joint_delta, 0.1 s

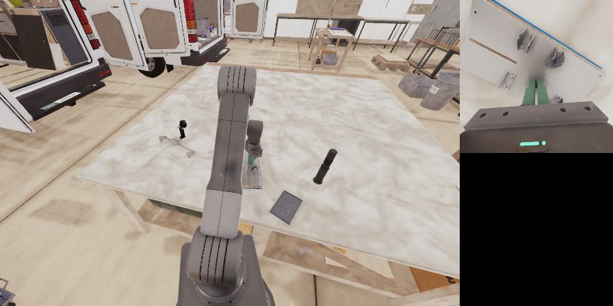R joints 17 57 77 2 48 49, 571 -216 35, -2 2 -100, 92 40 -1, 5. Torso joints 449. Base. Camera -86 -12 736, 73 -10 -68, -13 -99 0

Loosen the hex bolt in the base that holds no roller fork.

R499500501498498437495 B500500500
